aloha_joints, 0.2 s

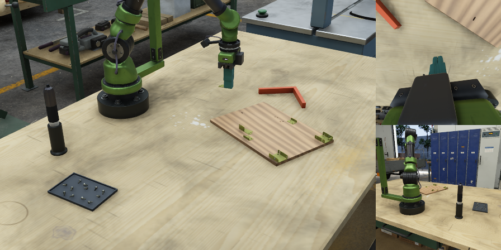R joints -30 21 15 120 -20 47 21, 258 242 820, 0 0 -100, 29 -96 0, 0. Camera 1064 -1059 1503, -53 70 -48, 80 59 -2
[-0.521, 0.363, 0.266, 2.092, -0.356, 0.813, 0.374, 0.00]

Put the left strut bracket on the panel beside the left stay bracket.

[-0.451, 0.379, 0.316, 2.026, -0.407, 0.890, 0.073, 0.00]
